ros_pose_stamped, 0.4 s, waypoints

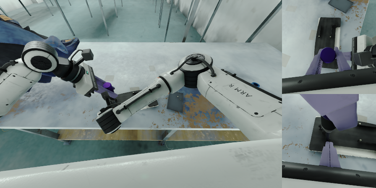R 403 96 34, 57 7 -82, 13 -99 0, 0. L 430 98 167, 18 -47 -86, -94 -35 0, 37. Base. Head -6 54. Camera 142 -8 529, 59 -6 -81, -10 -99 0
right_pose: {position: {x: 0.4028, y: 0.0964, z: 0.0342}, orientation: {x: -0.952, y: -0.063, z: -0.299, w: 0.019}}
right_gripper: {position: 0.0000}
left_pose: {position: {x: 0.4298, y: 0.0983, z: 0.1672}, orientation: {x: 0.792, y: -0.552, z: 0.215, w: 0.149}}
left_gripper: {position: 0.0372}
base: {forward: 0.0000, left: 0.0000, turn_left: 0.000}
head: {pan: -0.105, tilt: 0.942}

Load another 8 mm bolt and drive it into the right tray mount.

right_pose: {position: {x: 0.4034, y: 0.0969, z: 0.0339}, orientation: {x: -0.952, y: -0.064, z: -0.299, w: 0.020}}
right_gripper: {position: 0.0001}
left_pose: {position: {x: 0.4299, y: 0.0993, z: 0.1612}, orientation: {x: 0.792, y: -0.552, z: 0.214, w: 0.148}}
left_gripper: {position: 0.0010}
